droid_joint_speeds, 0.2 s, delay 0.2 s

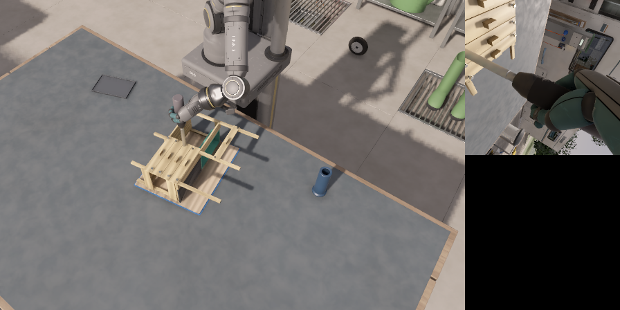R joints -58 23 -16 112 -63 71 57, 427 106 253, -5 -86 -51, 100 -1 -7, 0, tips 15 41 103, 19 47 103, 5 35 102. Torso joints 571. Base. Camera 972 724 1138, -48 -35 -81, -60 80 1

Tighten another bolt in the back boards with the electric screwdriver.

[0.00, -0.17, -0.01, -0.02, 0.00, 0.09, -0.17, 1.00, 0.000, 0.000, 0.000, 0.000, -0.006, 0.001, 0.000, 0.000, 0.000, 0.000, 0.000, 0.000, 0.00]
